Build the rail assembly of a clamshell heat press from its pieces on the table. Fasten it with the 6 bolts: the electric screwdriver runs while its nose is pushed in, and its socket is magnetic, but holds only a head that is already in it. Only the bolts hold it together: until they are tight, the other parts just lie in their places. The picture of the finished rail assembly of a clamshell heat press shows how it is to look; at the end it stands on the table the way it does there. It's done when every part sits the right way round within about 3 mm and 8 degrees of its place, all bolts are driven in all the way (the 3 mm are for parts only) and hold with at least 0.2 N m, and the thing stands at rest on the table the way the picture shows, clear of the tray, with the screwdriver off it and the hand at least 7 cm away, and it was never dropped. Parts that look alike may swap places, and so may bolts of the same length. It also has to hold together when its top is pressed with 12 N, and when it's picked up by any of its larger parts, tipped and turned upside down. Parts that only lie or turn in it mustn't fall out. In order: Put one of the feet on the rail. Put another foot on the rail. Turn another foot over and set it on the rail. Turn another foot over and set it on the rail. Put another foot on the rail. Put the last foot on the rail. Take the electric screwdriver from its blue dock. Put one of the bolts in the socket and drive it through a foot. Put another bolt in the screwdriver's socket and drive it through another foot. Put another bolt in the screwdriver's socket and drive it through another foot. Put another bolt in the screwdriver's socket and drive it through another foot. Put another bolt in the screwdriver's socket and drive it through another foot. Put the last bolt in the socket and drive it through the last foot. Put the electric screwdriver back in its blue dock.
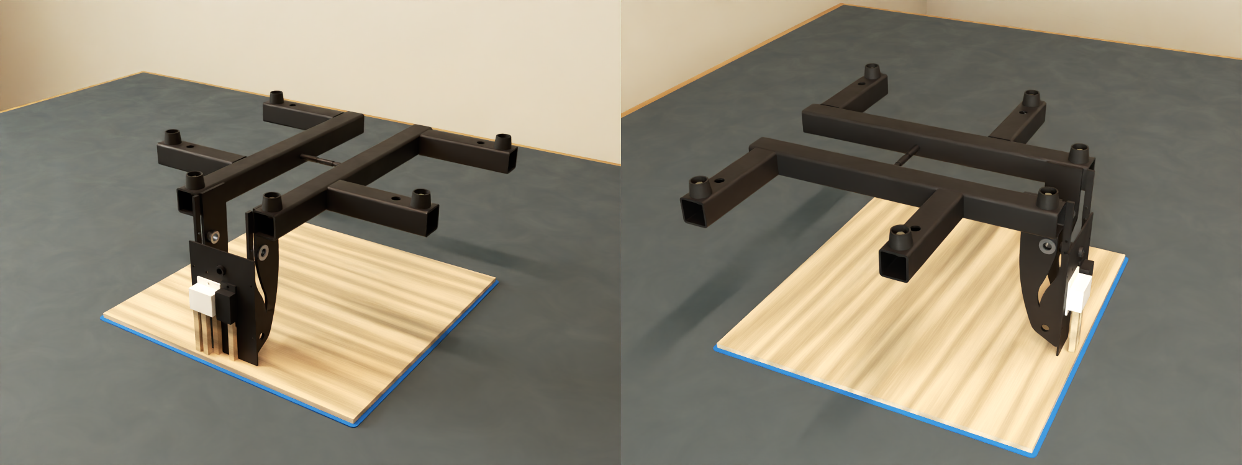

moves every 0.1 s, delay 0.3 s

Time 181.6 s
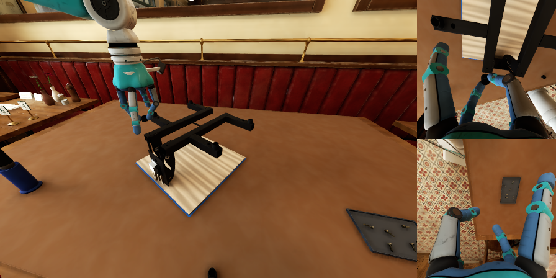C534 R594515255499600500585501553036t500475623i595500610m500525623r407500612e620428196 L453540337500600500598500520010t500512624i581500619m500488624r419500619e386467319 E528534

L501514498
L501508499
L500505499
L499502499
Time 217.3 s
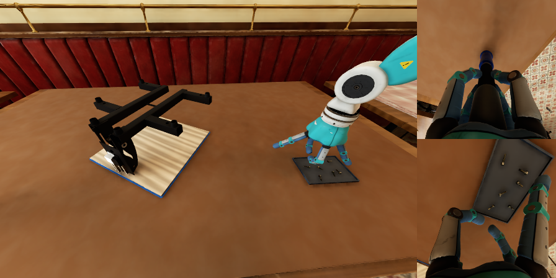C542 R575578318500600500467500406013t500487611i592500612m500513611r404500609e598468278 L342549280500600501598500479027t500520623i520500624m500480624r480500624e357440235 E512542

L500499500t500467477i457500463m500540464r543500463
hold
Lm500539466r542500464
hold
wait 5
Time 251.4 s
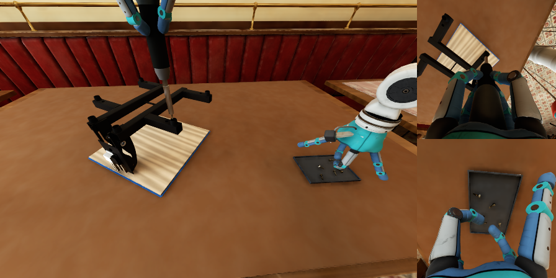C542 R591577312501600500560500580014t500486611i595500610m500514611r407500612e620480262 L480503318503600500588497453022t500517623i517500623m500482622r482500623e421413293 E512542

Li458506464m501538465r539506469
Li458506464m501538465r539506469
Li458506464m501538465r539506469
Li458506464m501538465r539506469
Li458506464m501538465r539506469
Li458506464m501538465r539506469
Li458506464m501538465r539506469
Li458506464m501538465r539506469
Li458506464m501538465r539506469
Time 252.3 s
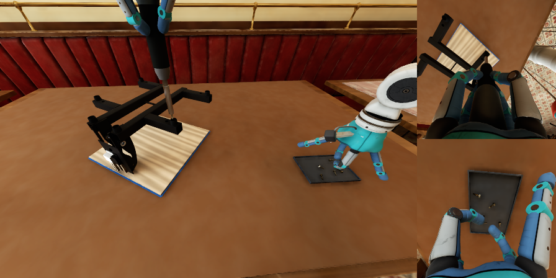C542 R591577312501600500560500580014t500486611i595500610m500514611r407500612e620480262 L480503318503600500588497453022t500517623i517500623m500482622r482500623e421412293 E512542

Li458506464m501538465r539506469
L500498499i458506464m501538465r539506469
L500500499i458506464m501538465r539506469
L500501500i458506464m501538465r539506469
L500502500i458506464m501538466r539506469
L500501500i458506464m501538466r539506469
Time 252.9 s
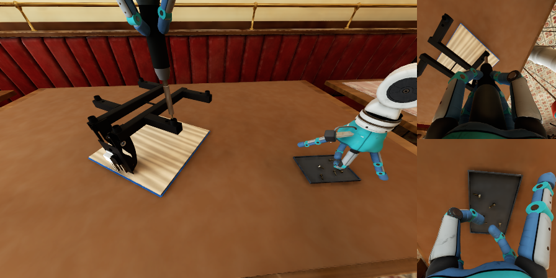C542 R591577312501600500560500580014t500486611i595500610m500514611r407500612e620480262 L480503318503600500588497453022t500517623i517500623m500482622r482500623e421413293 E512542

L500499499i458506464m501538466r539506469
Li458506464m501538466r539506469
Li458506464m501538466r539506469
L500498499i458506464m501538466r539506469
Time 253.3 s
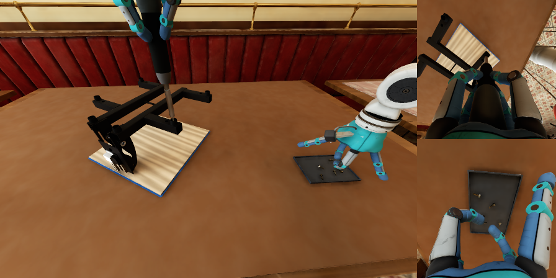C542 R591577312501600500560500580014t500486611i595500610m500514611r407500612e620480262 L480505319503600500588497453022t500517623i517500623m500482622r482500623e421413294 E512542

Li458506464m501538466r539506469
Li458506464m501538466r539506469
L500498498i458506464m501538466r539506469
Li458506464m501538466r539506469
L500499498i458506464m501538466r539506469
L500499499i458506464m501538466r539506469
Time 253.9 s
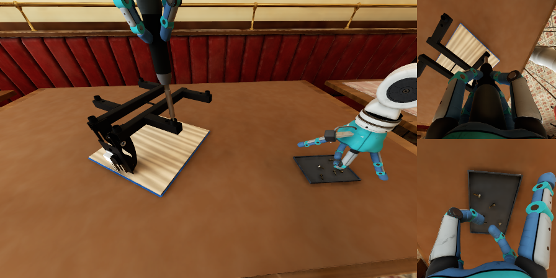C542 R591577312501600500560500580014t500486611i595500610m500514611r407500612e620480262 L480505319503600500588497453022t500517623i517500623m500482622r482500623e421414294 E512542

L500499499i458506464m501538466r539506469
L501499500i458506464m501538466r539506469
L501499500i458506464m501538466r539506469
L501499499i458506464m501537466r539506469
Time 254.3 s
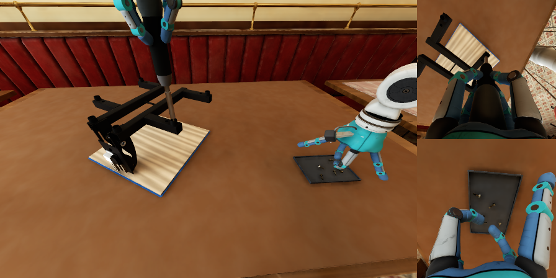C542 R591577312501600500560500580014t500486611i595500610m500514611r407500612e620480262 L480506319503600500588497453022t500517623i517500623m500482622r482500623e422414295 E512542

L500499499i458506464m501537466r539506469
L500499499i458506464m501537466r539507469
Li458506464m501537466r539507469
L500498498i458506464m501537466r539507469
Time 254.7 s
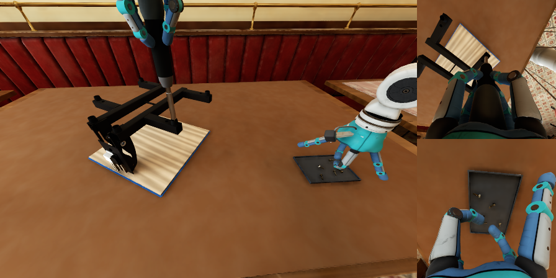C542 R591577312501600500560500580014t500486611i595500610m500514611r407500612e620480262 L481507319503600500588497453022t500517623i517500623m500482622r482500623e422414295 E512542

L500499498i458506464m501537466r539507469
L500498499i458506464m501537466r539507469
Lt500469478i458506464m501537466r539507469
Li458506464m501537466r539507469
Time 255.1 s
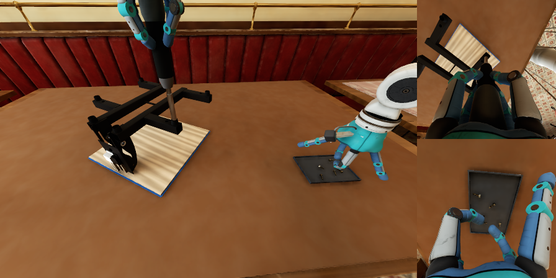C542 R591577312501600500560500580014t500486611i595500610m500514611r407500612e620480262 L481507319503600500588498453022t500517622i517500623m500482622r482500623e423414295 E512542

Lt500470478i458506463m501537466r539507469
Li458506463m501537466r539507469
Li458506463m501537466r539507469
Li458506464m501537467r539507469
Li458506464m501537467r539507469
Li458506464m501537467r539507469
L499498498i458506464m501537467r539507469
L498498497i458506464m501537467r539507469
L497498496i458506464m501537467r539507469
L496498495i458506464m501537467r539507469
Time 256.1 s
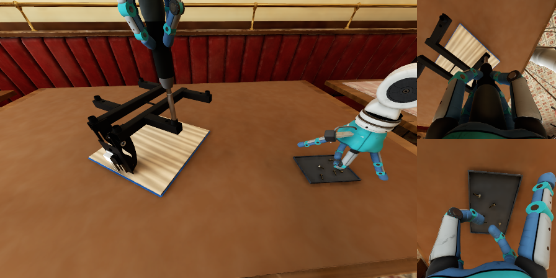C542 R591577312501600500560500580014t500486611i595500610m500514611r407500612e620480262 L481507319503600500588498453022t500517623i517500623m500482622r482500623e422414295 E512542

Li459506464m501537466r539507469
Li459506465m501537467r539507469
L501498500i459506465m501537467r539507469
L502498502i458506464m501537467r539507469
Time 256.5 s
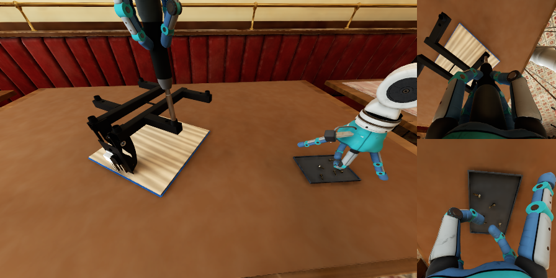C542 R591577312500600500560500580014t500486611i595500610m500514611r407500612e620480262 L480507318503600501588497453022t500517623i518500623m500482622r482500623e421414295 E512542

L502498502i458506463m501537467r539507469
L501498501i458506463m501537467r539507469
L501498500i458506464m501537467r539507469
Li458506464m501537467r539507469
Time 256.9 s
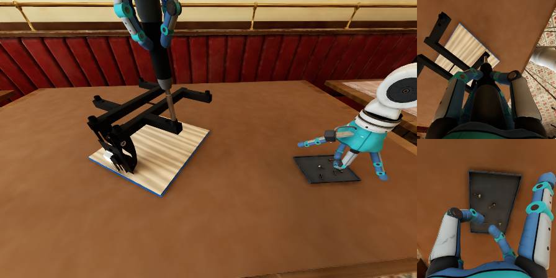C542 R591577312501600500560500580014t500486611i595500610m500514611r407500612e620480262 L480507318503600500588497453022t500517623i517500623m500482622r482500623e422414295 E512542

Li458506464m501537467r539507469
Li458506464m501537467r539507469e485519511
Li458506464m501537467r539507469
Lt500469477i459506464m501537467r539507469
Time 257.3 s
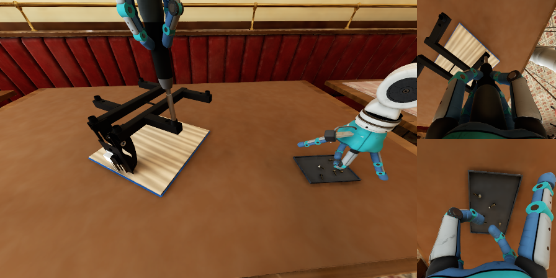C542 R591577312501600500560500580014t500486611i595500610m500514611r407500612e620480262 L481507319503600500588497453022t500517622i517500623m500482622r482500623e422415295 E512542

Lt500470479i458506464m501537467r539507469
L500499499i458506464m501537467r539507469
L499500499t500470478i458506464m501537467r539507469
L499502499i458506464m501537468r539507469
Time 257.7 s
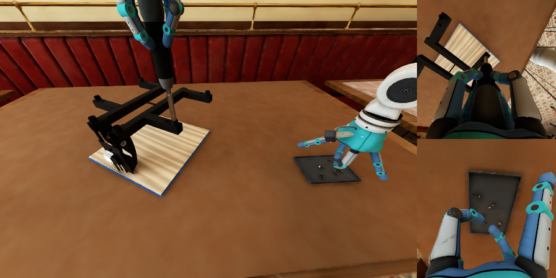C542 R591577312501600500560500580014t500486611i595500610m500514611r407500612e620480262 L481507318503600500588497453022t500517622i517500623m500482622r482500623e419419298 E512542

L500502499i459506464m501537467r539507469
Li459506464m501537468r539507469
L500501499i458506464m501537468r539507469
L500502500i458506464m501537468r539507469
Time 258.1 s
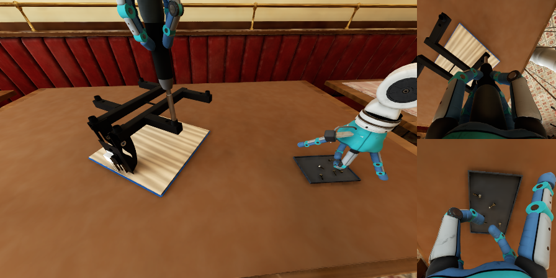C542 R591577312501600500560500580014t500486611i595500610m500514611r407500612e620480262 L481508319503600500588497453022t500517622i517500623m500482622r482500623e418420298 E512542

Li458506464m501537468r539507469
L500502499i458506464m501537468r540507469
L499502499i459506464m501537468r540507469
Li459506464m501537468r540507469
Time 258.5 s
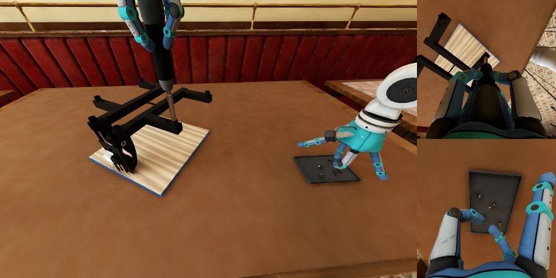C542 R591577312501600500560500580014t500486611i595500610m500514611r407500612e620480262 L481508319503600500588498453022t500517622i517500623m500482622r482500623e419420299 E512542

Lt500470479i459506464m501537468r540507469
L500502499i458506464m501537468r540507469
L500503499i458506464m501537468r540507469
Lt500470478i459506463m501537467r540507468
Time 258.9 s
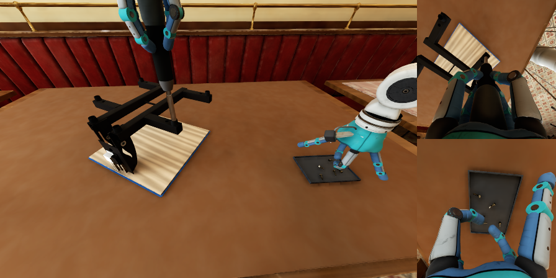C542 R591577312501600500560500580014t500486611i595500610m500514611r407500612e620480262 L481508319503600500588498453022t500517622i517500623m500482622r482500623e419420299 E512542

Li459506463m501537467r540507468
Li459506464m501537468r540507469
Lt500470479i459506465m501537468r540507469
Li459506465m501537468r540507469
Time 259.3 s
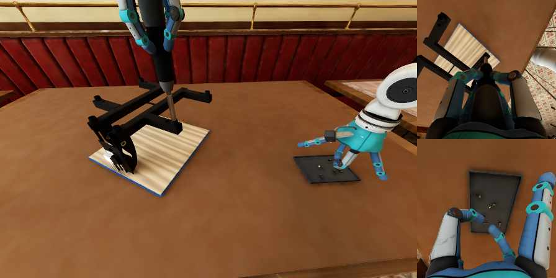C542 R591577312501600500560500580014t500486611i595500610m500514611r407500612e620480262 L481508319503600500588498453022t500517622i517500623m500482622r482500623e419420299 E512542

Lt500472481i461507468m501535470r538507471
Lt500477486i467508477m502529479r531509480
L500502500t500483491i474508485m502523485r524508487
L500503500t500486494i479507489m501519489r520507490
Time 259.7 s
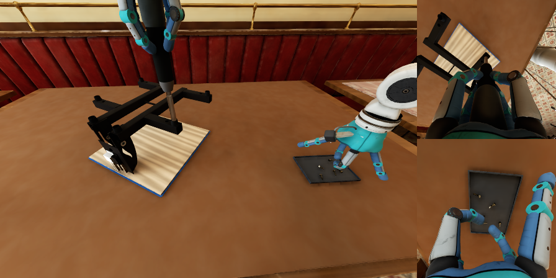C542 R591577312501600500560500580014t500486611i595500610m500514611r407500612e620480262 L481509319503600500588498453022t500517622i517500623m500482622r482500623e419420299 E512542

Lt500489495i482506491m501516491r517506492
L499502499t500490496i484505492m501514493r515505493
Lt500491496i485505493m501512494r514504494
Lt500492497i487504494m501511495r513504495
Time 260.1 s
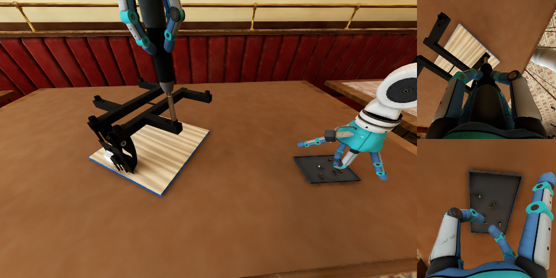C542 R591577312501600500560500580014t500486611i595500610m500514611r407500612e620480262 L481509319503600500588498453023t500518623i518500623m500481622r482500623e419420299 E512542

Li487504495m500510496r512504495
Lt500493497i488504495r511503496
Li488503495m500509496r511503495
Li489503495r510503496e491516508
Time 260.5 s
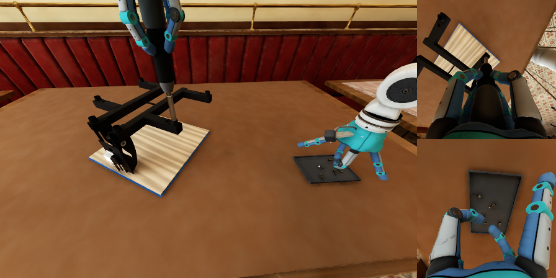C542 R591577312501600500560500580014t500486611i595500610m500514611r407500612e620480262 L481509319503600500588498453024t500518623i518500623m500481622r481500624e419420299 E512542

Lt501486493i479504489m501519491r520503490
L498503500t501476486i466503477m501532479r534503478
L500503499t501469477i458502463m500540466r542502464
Li458502463r542502464
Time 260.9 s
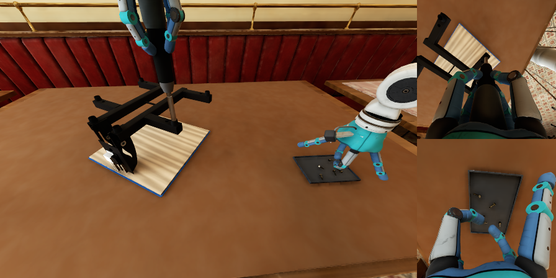C542 R591577312500600500560500580014t500486611i595500610m500514611r407500612e620480262 L481509319503600500588497453024t500518623i518500624m500481622r481500624e416424301 E512542

Li459502464r541502465
Li459502464r541502465
L499503499t501470479i459502464r541502465
Li459502464r541502465
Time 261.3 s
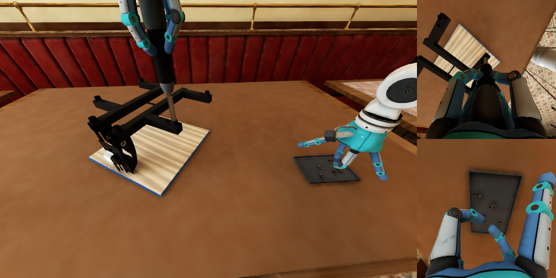C542 R591577312501600500560500580014t500486611i595500610m500514611r407500612e620480262 L481509319503600500588498453022t500517623i517500623m500482622r482500623e416424301 E512542

Li459502464r541502465
Li459502464r541502465
L499503499i459502464r541502465
Li459502464r541502465
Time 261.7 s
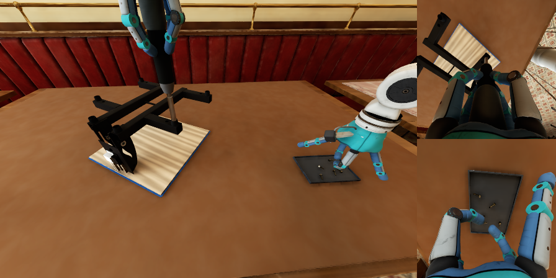C542 R591577312501600500560500580014t500486611i595500610m500514611r407500612e620480262 L481509319503600500589497454022t500517623i517500623m500482622r482500623e416424301 E512542

Li459502464r541502465
Li459503464r541502465
Li459503464r541502465
Li459503464r541502465
